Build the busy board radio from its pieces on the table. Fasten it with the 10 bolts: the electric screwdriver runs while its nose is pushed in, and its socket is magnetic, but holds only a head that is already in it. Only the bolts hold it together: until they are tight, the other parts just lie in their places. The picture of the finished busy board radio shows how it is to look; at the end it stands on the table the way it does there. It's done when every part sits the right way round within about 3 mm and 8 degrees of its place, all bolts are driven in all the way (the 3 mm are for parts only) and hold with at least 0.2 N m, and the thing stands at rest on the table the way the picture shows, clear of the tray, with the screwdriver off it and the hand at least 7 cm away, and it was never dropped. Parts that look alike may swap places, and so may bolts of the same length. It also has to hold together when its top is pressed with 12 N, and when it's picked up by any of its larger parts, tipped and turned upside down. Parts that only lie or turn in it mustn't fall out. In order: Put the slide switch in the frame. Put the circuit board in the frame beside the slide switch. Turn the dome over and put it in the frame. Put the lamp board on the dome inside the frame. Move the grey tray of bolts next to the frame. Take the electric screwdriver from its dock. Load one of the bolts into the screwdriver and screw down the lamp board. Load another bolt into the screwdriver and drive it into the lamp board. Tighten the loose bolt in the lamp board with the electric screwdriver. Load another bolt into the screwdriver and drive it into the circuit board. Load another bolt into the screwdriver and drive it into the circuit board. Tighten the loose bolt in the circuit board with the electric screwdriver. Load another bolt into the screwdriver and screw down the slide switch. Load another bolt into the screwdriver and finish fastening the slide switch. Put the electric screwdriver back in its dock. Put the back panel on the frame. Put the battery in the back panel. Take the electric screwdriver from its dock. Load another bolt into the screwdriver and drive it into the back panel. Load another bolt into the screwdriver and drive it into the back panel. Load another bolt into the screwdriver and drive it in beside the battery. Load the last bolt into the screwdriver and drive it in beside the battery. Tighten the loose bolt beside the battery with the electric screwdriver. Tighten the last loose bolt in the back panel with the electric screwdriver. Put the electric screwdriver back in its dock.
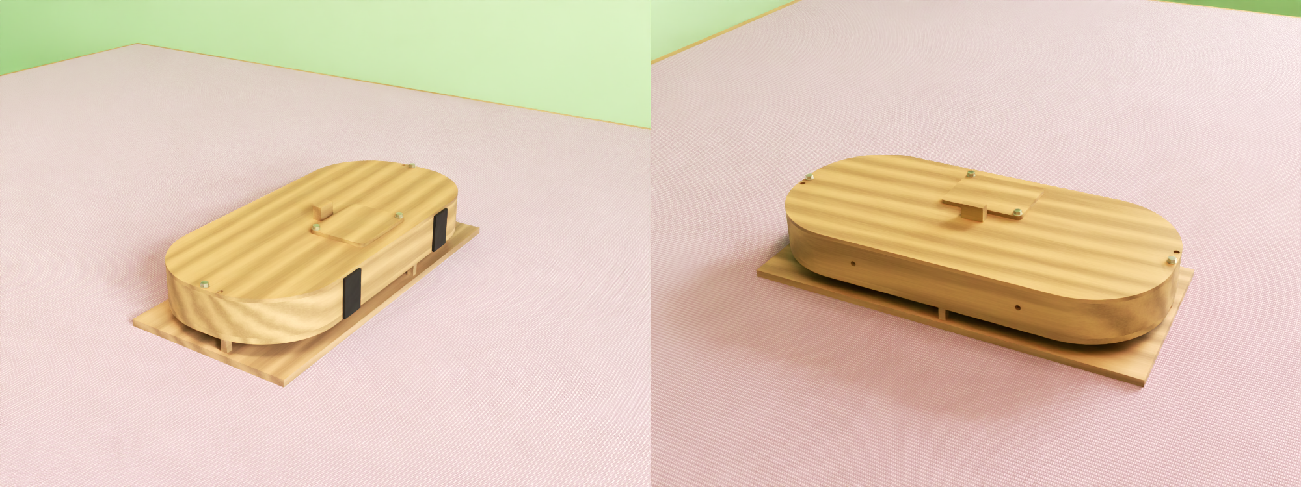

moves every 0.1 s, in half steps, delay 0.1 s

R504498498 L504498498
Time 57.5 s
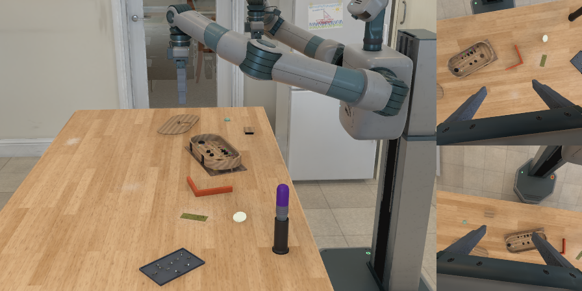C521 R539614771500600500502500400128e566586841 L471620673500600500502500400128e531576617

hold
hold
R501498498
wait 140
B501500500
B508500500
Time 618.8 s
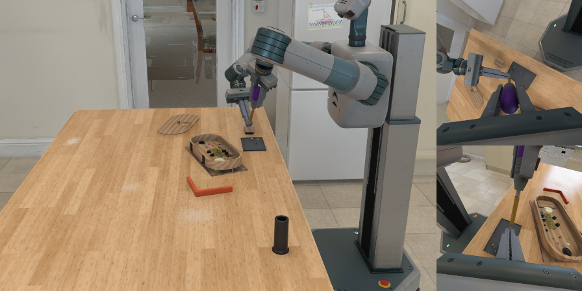C521 R534679772521567428404500472002e567618890 L539650756489586549559546433034e541571641

R501496498 L503508506
L501508503502500501500
L501506503
L502508501
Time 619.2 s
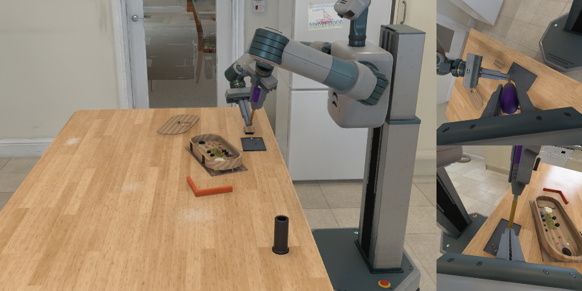C521 R534679773521567428404500472002e567617890 L539652758489586549559546433034e539572643

L501508503
L500510504
L500510504
L501510503
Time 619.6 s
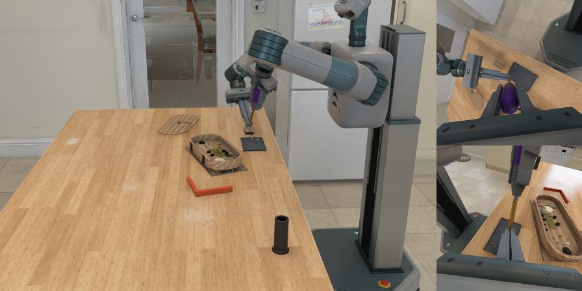C521 R534679773521567429404500472002e566617890 L538653758488586550559547434034e539573643

hold
L503506502
L502506504
hold
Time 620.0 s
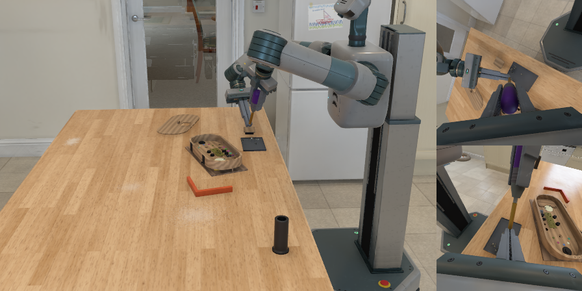C521 R534679773521567429404500472002e566617890 L538654758488586550559546434034e538573643

L502502501
L504496498
L505492496
L505490496
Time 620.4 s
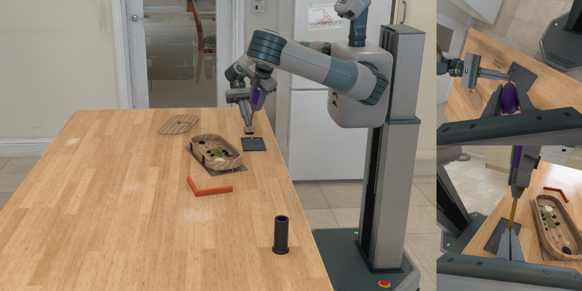C521 R534679773521567429404500472001e567617890 L538654758488586549559546433034e538573644

hold
hold
hold
hold
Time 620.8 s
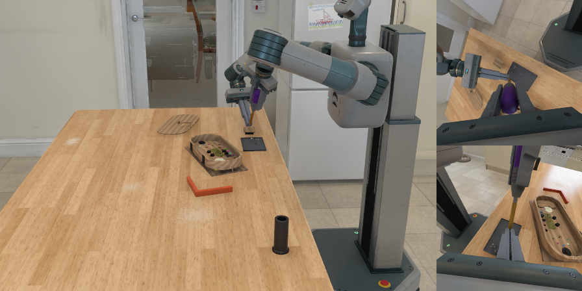C521 R534679773521567429404500472001e566617890 L539653758488586549559546433034e539573643

hold
hold
R504498498500500500504
hold
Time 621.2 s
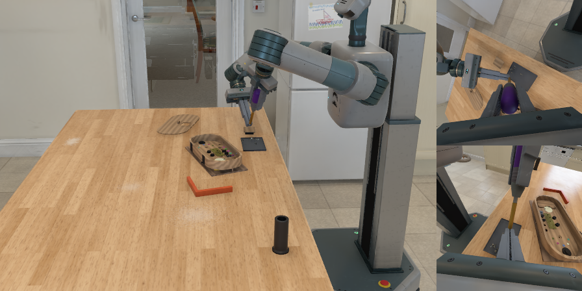C521 R534679773521567429404500472001e566617890 L539653758488586549559546433034e539573643

R504498498500500500490
hold
R501496498
hold
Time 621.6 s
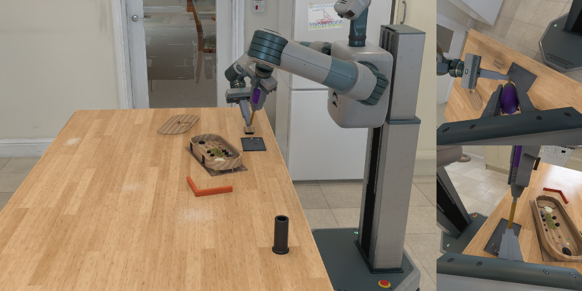C521 R534679773521567429404500472000e567617890 L539653758489586549559545433034e538573643

R502498497
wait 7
R504498498500500500514
hold
L501494498
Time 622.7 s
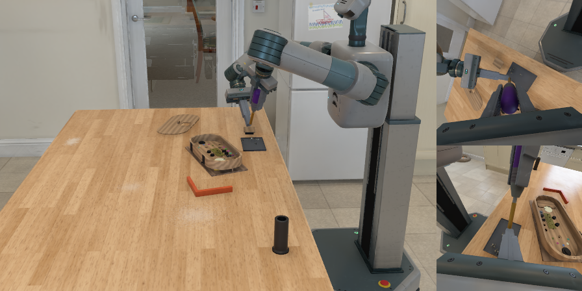C521 R534679773521567429404500472009e567617890 L539653758489587549559545433034e538573643

Le503494499
hold
hold
hold
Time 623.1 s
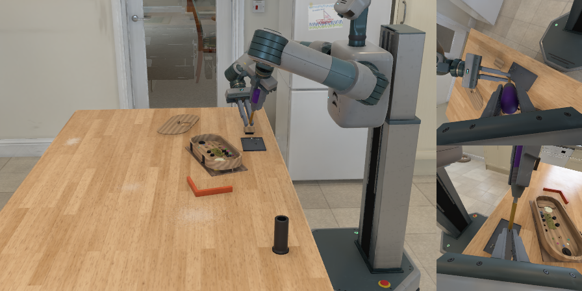C521 R534679772521567428404500472014e566617890 L539653758488586550559546434034e539572643

hold
hold
hold
hold
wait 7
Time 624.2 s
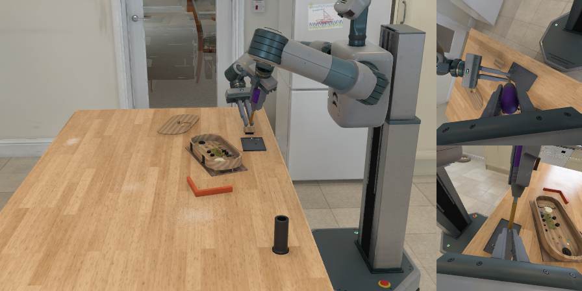C521 R534679772521567428404500472014e566617890 L539653758489586550559546434034e539572643

hold
hold
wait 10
L504496498
R501494503 L503490495
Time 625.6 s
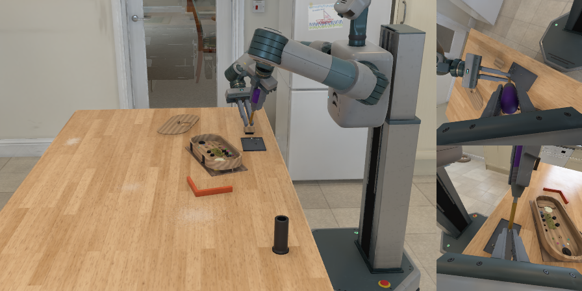C521 R534679772521567428404500472014e567617890 L539653758489586550559546434034e539572643

R499490511500500500508 L505482491
R494480522 L504472481497500501500
R491474532501502498509 L498466471496502500500
R486468533502508492500 L481466457489502499500
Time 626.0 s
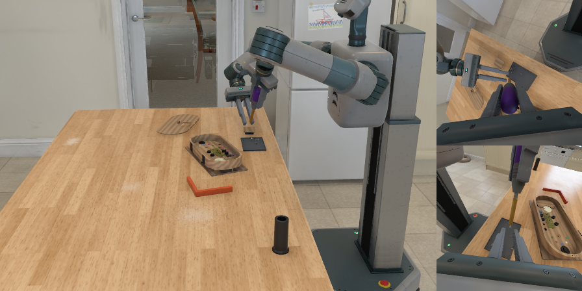C521 R533677775521567428404500472030e568617891 L539650756489586549559546433034e540571642

R480466528504514484511 L463470444481504496500
R471470511512530467500e486474492 L438482430473506494500
R464478491517546450512 L417492420466508492500e503502495
R460486466523562432500e444462461 L403500412461510492500
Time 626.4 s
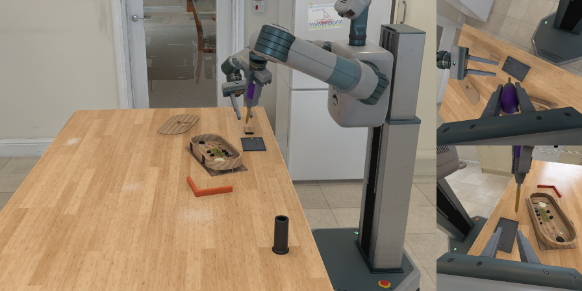C521 R530672779521567429402512483052e570615892 L532646747492591540558537427034e543569638

R456492447527572421512 L398504408458510490500e489510524
R452490436530580416500e422448435 L399504410458510492500
R452494431532582412511 L403512415459510491500
R450492430532584412500 L419518428467508493500
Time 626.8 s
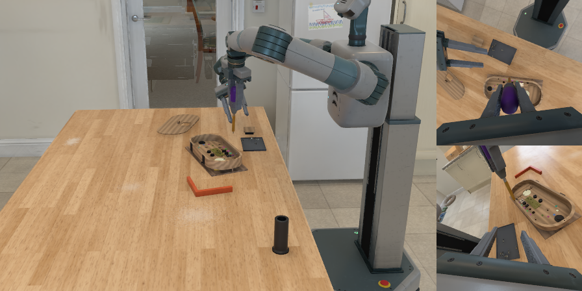C521 R522671771523567430419553525076e560609885 L515648733499598518555515418034e541569640

R449492432534586411512 L438528444473506494500
R451494433534586411500 L462540462482504499500e480518528
R451492433533586413511 L480548479488502500500
R451492433533586413500e441438406 L494552490
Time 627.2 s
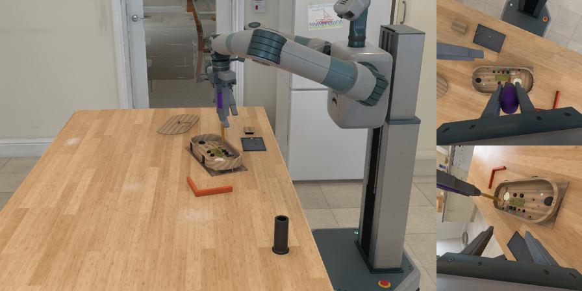C521 R513670760524568431475573564099e548600872 L505653725503600504552501415034e538572645

R446490433535588414512 L499550497
R445488432535588414500 L503540499
R446488430537588415511 L503528499
R449490432535586419500 L503514499
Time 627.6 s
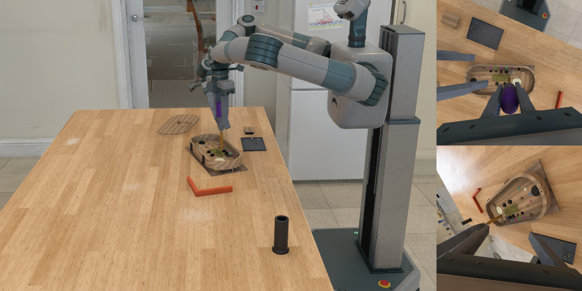C521 R504669749525569432544555572122e539589857 L504661724503600502552500415034e536576646

R454494435533582422506e459478406
R465504441529570433500
R476516445522556446500e467520437
R491532447516538463500
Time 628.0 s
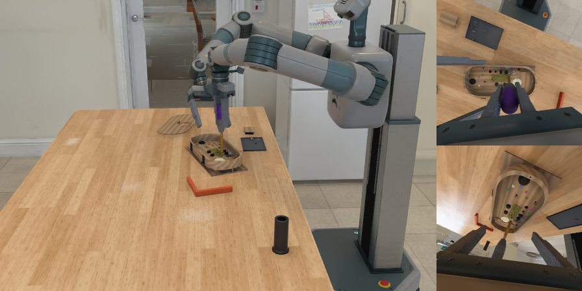C521 R497669738526570434586514548128e532583841 L504663724503600502552500415034e536577646

R504544449509524480500
R514552455503512490500
R517556462
R518552469
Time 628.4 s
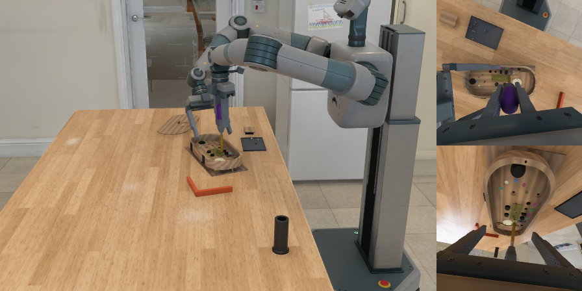C521 R497676730526570434593500536128e528587833 L504663724503600502552500415034e536577646

R514542476
R510530483
R505522491
R505514496
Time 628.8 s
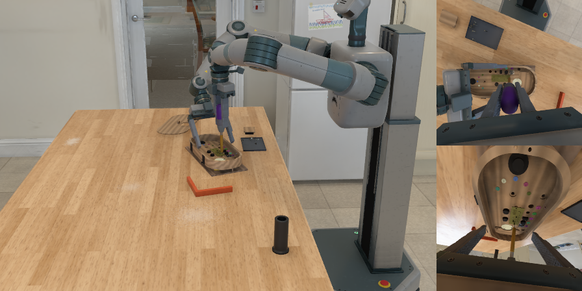C521 R499683726526570433593500536128e526592830 L504663724503600502552500415034e536577646

hold
hold
R503502499
hold
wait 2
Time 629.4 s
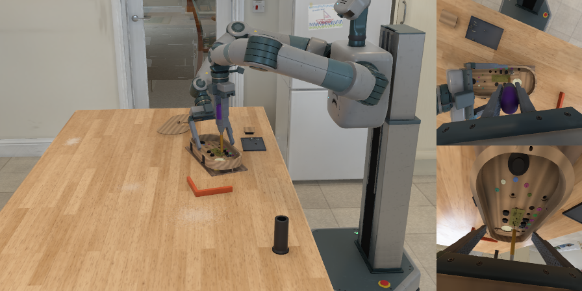C521 R499685726525570433593500536128e526593830 L504662724503600502552500415034e536577646

hold
hold
hold
hold
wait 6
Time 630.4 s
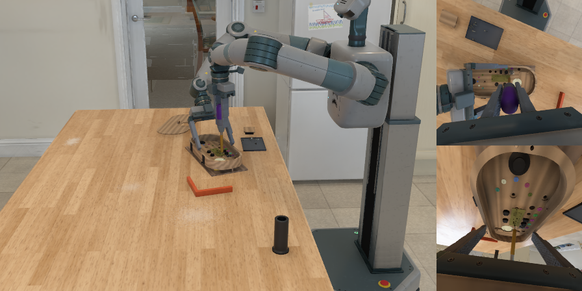C521 R499685726525570433593500536128e525593830 L504663724503600502552500415034e536577646

hold
hold
hold
hold
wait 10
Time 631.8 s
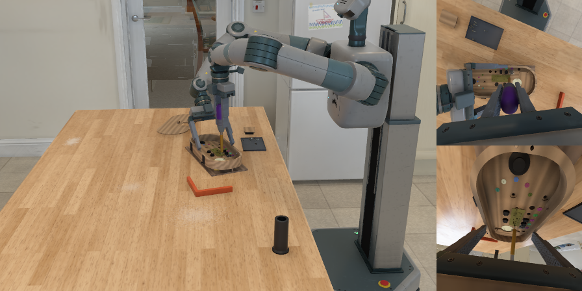C521 R499685726525570433593500536128e525593830 L504662724503600502552500415034e536577646

hold
hold
hold
hold
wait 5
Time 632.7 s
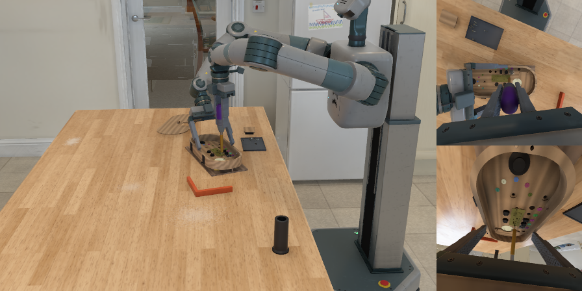C521 R499685726525570433593500536128e525593830 L504662724503600502552500415034e536577646

hold
hold
hold
hold
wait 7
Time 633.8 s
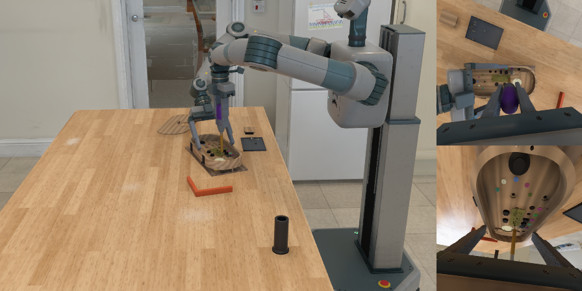C521 R499685726525570433593500536128e525593830 L504662724503600502552500415034e536577646

hold
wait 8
L503498502
hold
L503500502
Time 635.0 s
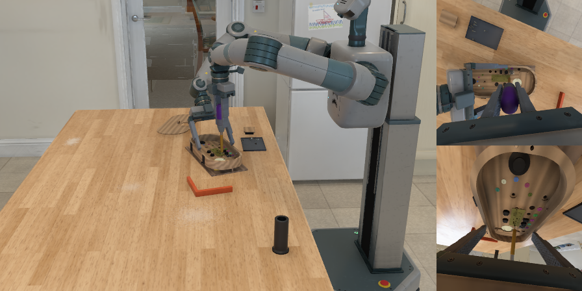C521 R499685726525570433593500536128e525593830 L504663724503600502552500415034e536577646

L502500501
L502500501
L503500499
L500500500
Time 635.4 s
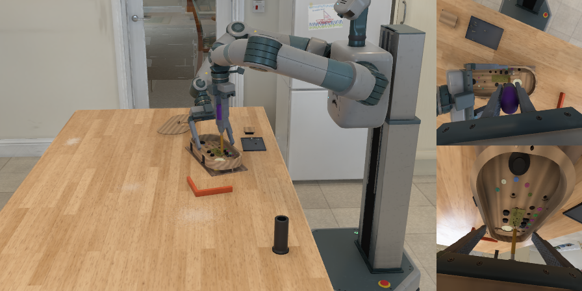C521 R499685726525570433593500536128e525593830 L504663724503600502552500415034e535577646

L500500500
L501500498
L504498498
L506498497
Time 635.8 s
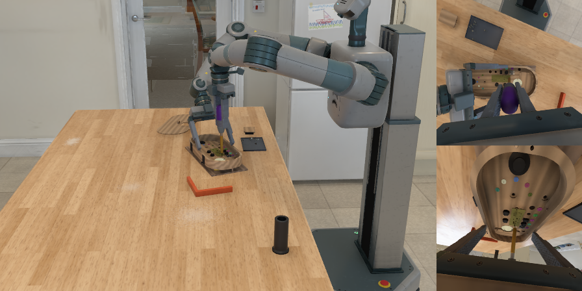C521 R499685726525570433593500536128e525593830 L504664724503600502552500415034e535577646

hold
L504496500
L505496503
L504496505
